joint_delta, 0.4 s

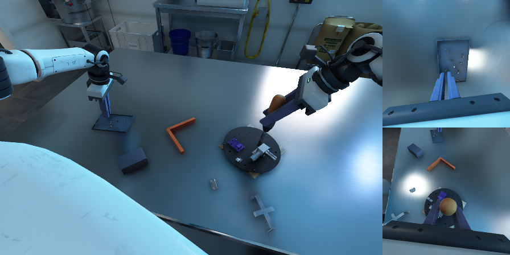R joints 92 3 -98 43 -58 71 119, 593 60 932, -5 49 -87, 100 9 -1, 34. L joints 76 71 -96 59 -95 76 -67, 413 651 791, -11 17 -98, -85 -53 0, 9. Torso joints 346. Base. Head 33 48. Camera 137 43 1313, 57 37 -74, 54 -84 0

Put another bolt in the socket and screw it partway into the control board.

R494507498507498494496466 L500500500501500500500501 B500500500 E499500
